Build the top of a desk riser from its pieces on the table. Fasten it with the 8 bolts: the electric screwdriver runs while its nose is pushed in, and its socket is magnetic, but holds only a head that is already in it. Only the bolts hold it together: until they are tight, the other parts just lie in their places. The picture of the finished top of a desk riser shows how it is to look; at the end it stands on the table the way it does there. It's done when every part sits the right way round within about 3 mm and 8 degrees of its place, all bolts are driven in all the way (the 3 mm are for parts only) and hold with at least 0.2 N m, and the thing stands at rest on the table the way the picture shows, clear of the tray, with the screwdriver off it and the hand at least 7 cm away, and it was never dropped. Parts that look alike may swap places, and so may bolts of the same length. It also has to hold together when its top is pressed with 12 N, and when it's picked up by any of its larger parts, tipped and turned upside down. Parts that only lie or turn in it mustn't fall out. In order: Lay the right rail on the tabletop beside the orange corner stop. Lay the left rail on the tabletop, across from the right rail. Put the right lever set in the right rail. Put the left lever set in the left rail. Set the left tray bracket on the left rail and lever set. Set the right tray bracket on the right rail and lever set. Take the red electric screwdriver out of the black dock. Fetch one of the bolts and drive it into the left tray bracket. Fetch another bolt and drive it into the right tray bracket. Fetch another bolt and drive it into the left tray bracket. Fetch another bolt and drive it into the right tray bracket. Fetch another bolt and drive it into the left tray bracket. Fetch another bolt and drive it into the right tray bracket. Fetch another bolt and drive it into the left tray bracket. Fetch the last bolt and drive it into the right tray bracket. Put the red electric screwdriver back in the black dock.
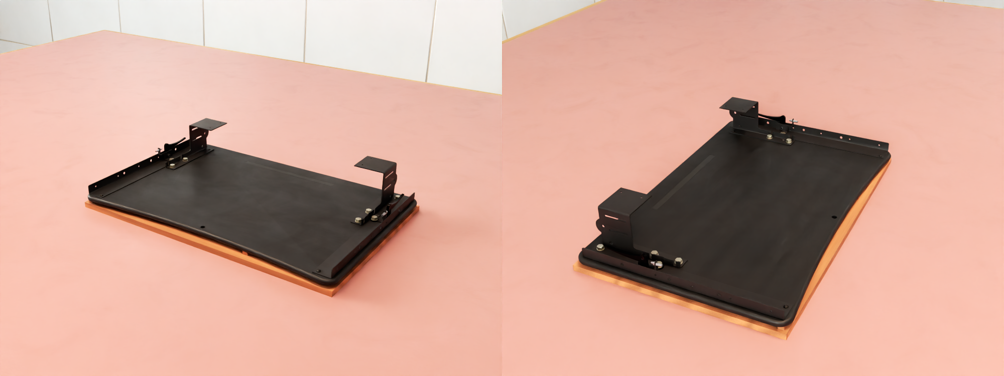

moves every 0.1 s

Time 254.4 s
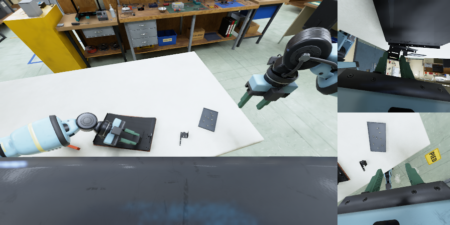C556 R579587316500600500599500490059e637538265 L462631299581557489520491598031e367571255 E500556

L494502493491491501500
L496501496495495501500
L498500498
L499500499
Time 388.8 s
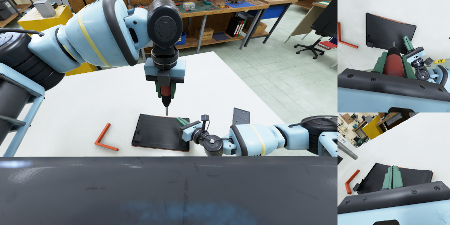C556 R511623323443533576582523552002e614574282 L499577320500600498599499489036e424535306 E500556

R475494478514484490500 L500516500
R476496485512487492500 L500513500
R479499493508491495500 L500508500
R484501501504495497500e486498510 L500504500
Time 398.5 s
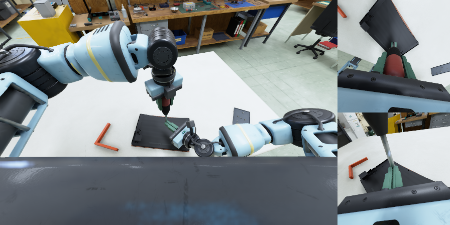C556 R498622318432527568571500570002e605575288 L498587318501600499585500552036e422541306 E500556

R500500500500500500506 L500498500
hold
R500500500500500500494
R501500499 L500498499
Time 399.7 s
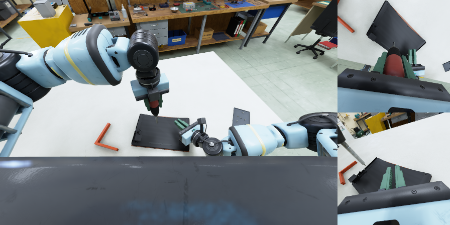C556 R513625323446536576584511554009e613573283 L485589317501600499595499531036e411542303 E500556

R539513531486521503500 L454518496499523501500
R541515530486521503500 L455518495500523501500
R543511528486522504500 L460515495500521500500e463505479
R544508524487522504500 L467513495500517500500
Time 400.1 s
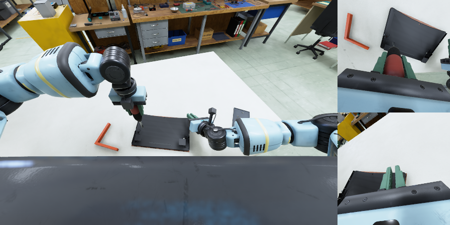C556 R532630336470551581595525520009e617570281 L466598315501600499600499498036e394546294 E500556

R544505521488522505500e510489497 L478508497500512500500
R544504517488523506500 L488504498500507501500
R544502515489523506500 L495500499
R543501513489523506500
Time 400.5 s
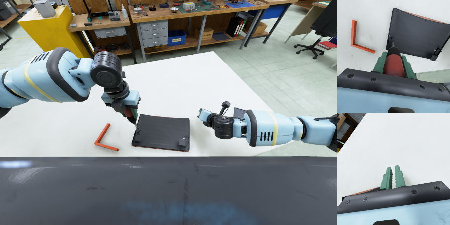C556 R551631343492563577592534482009e622566278 L461599314500600499599500489036e388547290 E500556

R543501510489523506500 L500499500
R543501507490524506500
R541503504491524507500
R540503501492524508500e507492494
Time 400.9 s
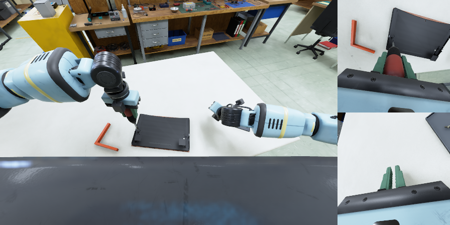C556 R570632346511574566575538445009e626563275 L461599314500600499599500489036e388547290 E500556

R538502499492524508500
R537500497492524508500
R536502495492524508500
R534501494493524508500
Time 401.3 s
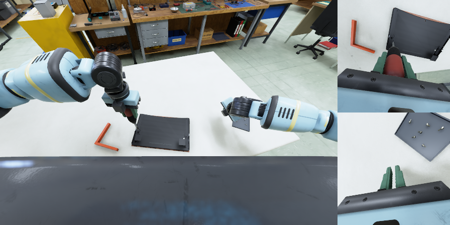C556 R586633345523583550544537418009e629560272 L461600314500600499599500489036e388547290 E500556

R531501493493525509500
R528501492493524509500
R526501491494524509500
R524500491494524509500
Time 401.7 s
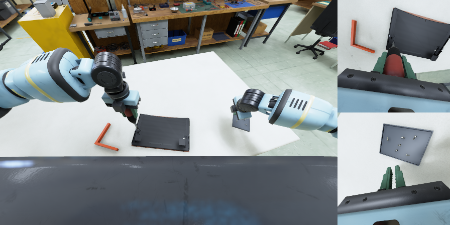C556 R599634341526591533505532405009e632559268 L461600314500600499599500489036e388547290 E500556

R523500491494524510500
R522501491495524510500
R519501490495524510500e504495495
R515501490495524510500
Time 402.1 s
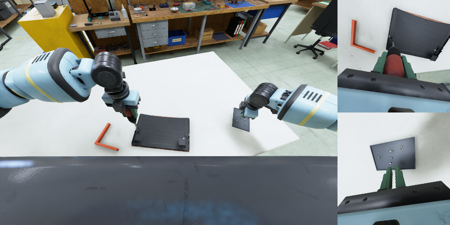C556 R607634337520597516466522409009e634557266 L461600314500600499599500489036e388547290 E500556

R513501491495524510500
R512502491495523511500
R511501491495523511500
R509503491495521510500
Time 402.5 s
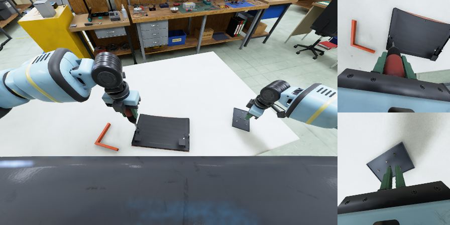C556 R612635334509599505437510423009e636557263 L461600314500600499599500489036e388547290 E500556

R507507493497516508500
R505510496498511505500
R504512498499507503500
R501513500
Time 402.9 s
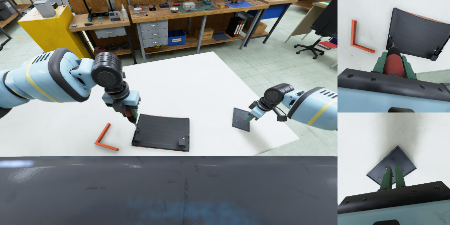C556 R615639332500600500422500437009e636558262 L461600314500600499599500489036e388547290 E500556

R500511500
R500506500500500500500
hold
hold
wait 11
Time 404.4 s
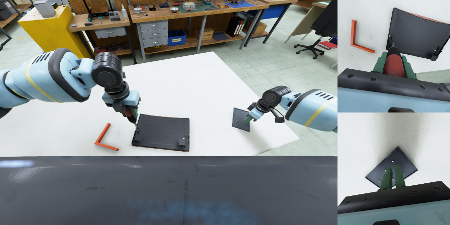C556 R615642332500600500422500437009e636560262 L461600314500600499599500489036e388547290 E500556

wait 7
R500501499
R500503499 L500500500
R500506499500499500500 L501502501
R500509500 L501506501
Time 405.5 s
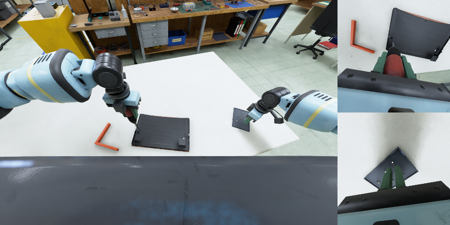C556 R615644331500600500423500436009e636560262 L461601315500600499599500489036e388548291 E500556

R501511500500499500500 L500510500
R501511500500499500500 L500514500
R500509499 L500515501
R499505499 L500513500
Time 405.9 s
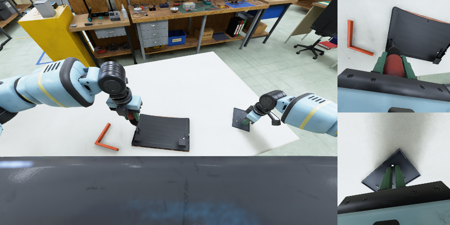C556 R615648331500600500423500436009e635562263 L461607315500600499599500489036e389551290 E500556

R499502499 L501510500
R500501500 L501506500
L500504499
R500500500
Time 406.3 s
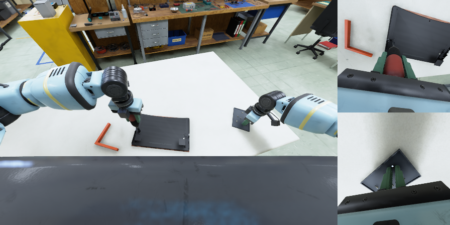C556 R615648331500600500423500436009e634562263 L461610315500600499599500489036e389553290 E500556

hold
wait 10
R500501500 L500499499
R500502500 L499500498
R500503500500500500503 L498501497
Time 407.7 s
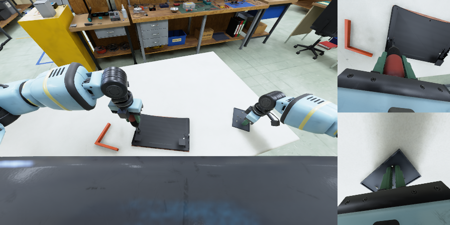C556 R615649331500600500423500436009e634563263 L461610315500600499599500489036e389553290 E500556

R500502501500500500503 L498502496
R500501500500500500488 L498502497499501499500
L499501499
L500500500500500500500
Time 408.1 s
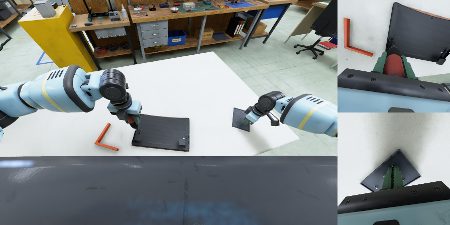C556 R615649331500600500423500436002e634563263 L460612313501600498599499488036e388553289 E500556

L500501500
hold
L500500500
hold
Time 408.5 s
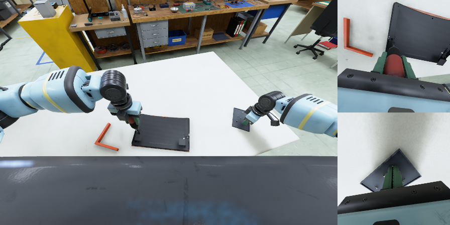C556 R615649331500600500423500436002e634563263 L460612313500600499599499489036e388554289 E500556

L501500500
hold
L500499501
L500500501
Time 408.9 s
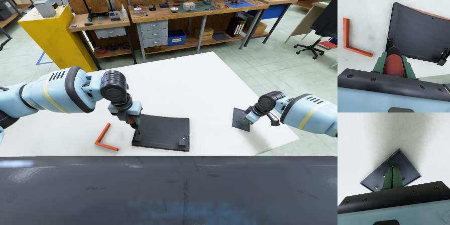C556 R615649331500600500423500436002e634563263 L460613313500600498599499489036e388554289 E500556

R500499500
R500496500e501495502 L500501500
R500490501 L500501500
R500483500 L500501500
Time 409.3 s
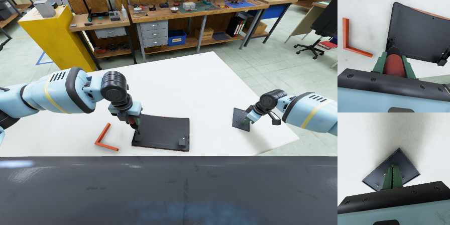C556 R615646331500600501423501436002e635561263 L460613313500600498599499489036e388554289 E500556

R500476500 L501501500
R500473500
R501475500
R500480500
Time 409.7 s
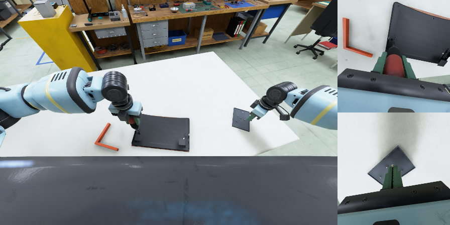C556 R615635331500600501423501436002e637557261 L461613313500600498599500489036e388554289 E500556

R500486501
R500492500
hold
hold
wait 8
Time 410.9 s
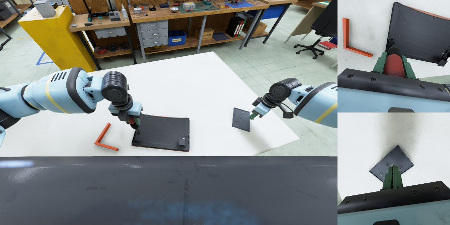C556 R615632331500600500423500436002e638556260 L461613313500600498599500489036e388554289 E500556

R497500501500497500500 L500502500
R493500502500494500500
R487500504501489499500 L500503500e499499500
R480500506502483499500 L500504500
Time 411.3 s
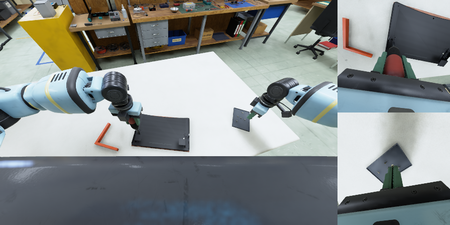C556 R612632332501600501430501429002e637556262 L460614313500600498599500489036e388554289 E500556

R473500507502478499500 L501504500
R469501508502475498500 L501504500
R467501508503473498500e491501515
R467500508503473498500 L500504500
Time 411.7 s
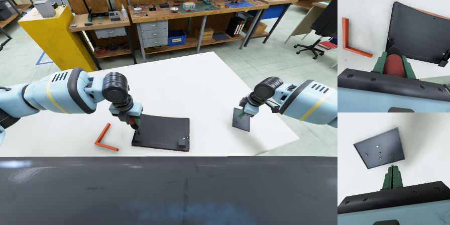C556 R598632335502600505461506408002e633557267 L461614313500600498599500489036e388554289 E500556

R467499506503473498500
R466499504503473498500
R466499504504473498500
R466499503504473498500 L500504500
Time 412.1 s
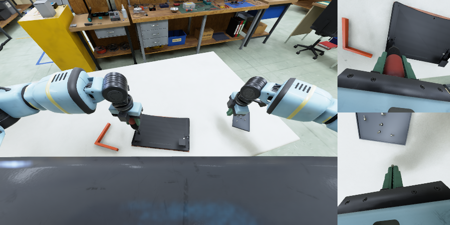C556 R583631338502599511502511401002e629559273 L461614313500600498599500489036e388554289 E500556

R465499502503474498500
R465500502503474498500e488500514
R465500502504473498500
R465499501505473498500
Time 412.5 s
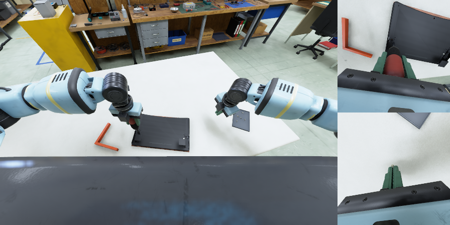C556 R568631339500599517543516411002e624559279 L461614313500600498599500489036e388554289 E500556

R465500499505474498500
R466500498505474497500
R467500497505474497500
R466499496505474497500 L500504499
